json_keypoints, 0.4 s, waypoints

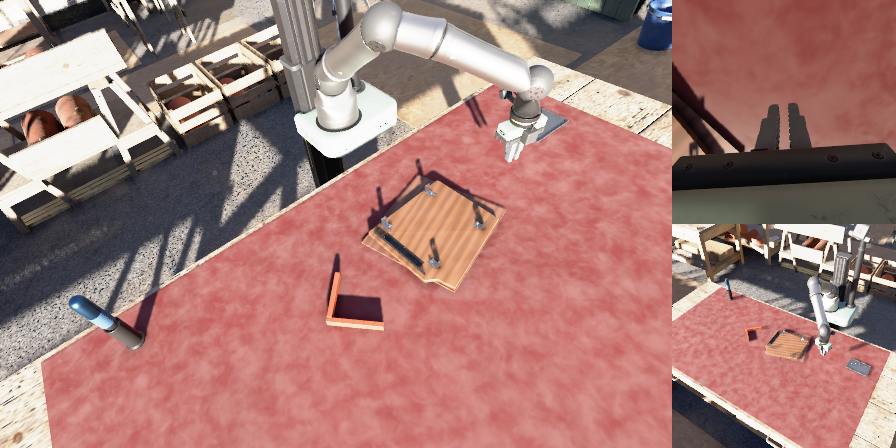R 589 202 75, -4 3 -100, 24 97 3, 9. Base. Camera 1000 -556 808, -57 27 -77, 58 80 -15
{"arm": {"points": [593.6, 197.6, 194.7, 585.6, 187.6, 74.5, 592.7, 216.1, 75.2]}, "base": [0.0, 0.0, 0.000]}

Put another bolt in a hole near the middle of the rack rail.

{"arm": {"points": [560.1, 301.6, 193.7, 558.1, 287.6, 73.6, 552.4, 316.7, 74.0]}}
